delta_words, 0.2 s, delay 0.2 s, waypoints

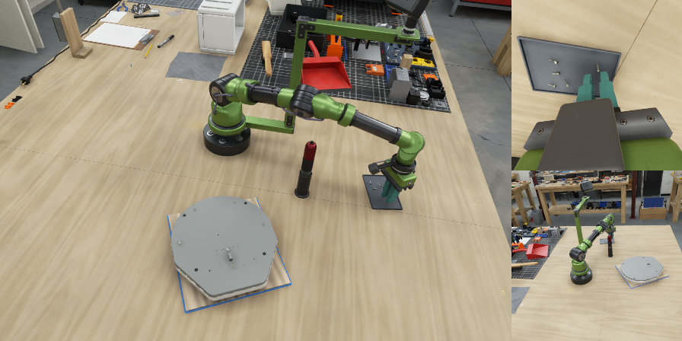R 456 865 781, 0 100 0, 35 0 -94, 14. Camera 896, 3 70 71, 100 -5 0

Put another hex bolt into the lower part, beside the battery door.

R near 1 tipaway 0
